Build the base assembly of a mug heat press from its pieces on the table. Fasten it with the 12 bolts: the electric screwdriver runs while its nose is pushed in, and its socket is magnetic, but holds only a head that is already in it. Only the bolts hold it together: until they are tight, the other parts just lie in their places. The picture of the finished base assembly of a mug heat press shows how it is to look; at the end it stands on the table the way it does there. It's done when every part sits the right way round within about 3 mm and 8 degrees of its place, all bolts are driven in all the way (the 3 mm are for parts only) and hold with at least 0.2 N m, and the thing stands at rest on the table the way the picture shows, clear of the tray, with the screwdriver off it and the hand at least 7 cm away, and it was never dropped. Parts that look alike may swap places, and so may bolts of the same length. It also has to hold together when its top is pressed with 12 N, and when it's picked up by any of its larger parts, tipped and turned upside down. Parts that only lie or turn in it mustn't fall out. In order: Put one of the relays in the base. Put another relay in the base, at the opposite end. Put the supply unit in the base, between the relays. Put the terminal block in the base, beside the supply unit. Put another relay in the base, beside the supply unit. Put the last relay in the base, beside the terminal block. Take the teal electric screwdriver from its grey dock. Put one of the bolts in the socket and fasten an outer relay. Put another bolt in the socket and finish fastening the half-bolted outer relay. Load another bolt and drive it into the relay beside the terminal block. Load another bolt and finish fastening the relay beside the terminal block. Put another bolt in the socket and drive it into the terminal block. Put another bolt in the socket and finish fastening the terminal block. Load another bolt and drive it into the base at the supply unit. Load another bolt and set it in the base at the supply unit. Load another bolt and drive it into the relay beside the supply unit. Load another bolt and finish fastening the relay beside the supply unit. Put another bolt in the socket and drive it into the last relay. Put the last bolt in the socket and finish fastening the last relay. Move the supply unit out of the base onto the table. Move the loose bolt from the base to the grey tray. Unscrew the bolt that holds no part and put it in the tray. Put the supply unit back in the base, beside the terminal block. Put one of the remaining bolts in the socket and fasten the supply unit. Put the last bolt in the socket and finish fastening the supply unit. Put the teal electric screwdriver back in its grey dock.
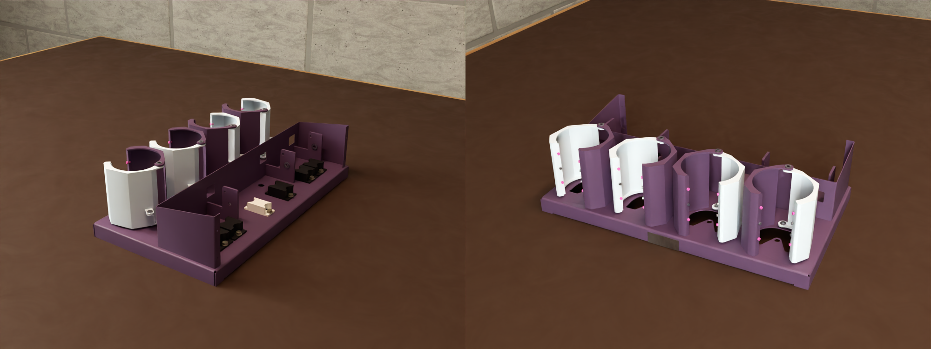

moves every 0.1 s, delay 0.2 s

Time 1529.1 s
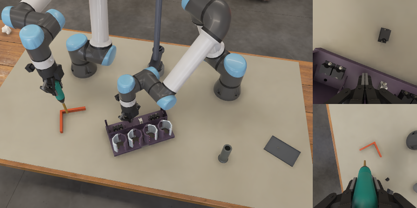C554 R398733435502600500527499596036 L469805445500600500567500575000

L500504500500452500500
L500504500500458500500
L500504500500468500500
L500504500500479500500
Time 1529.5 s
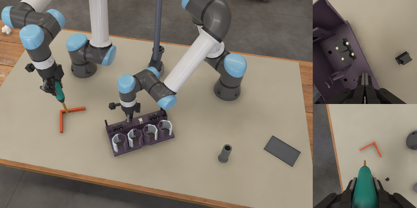C554 R398733435502600500527499596036 L469805445499600500500500600000

L500504500500489500500
hold
hold
hold
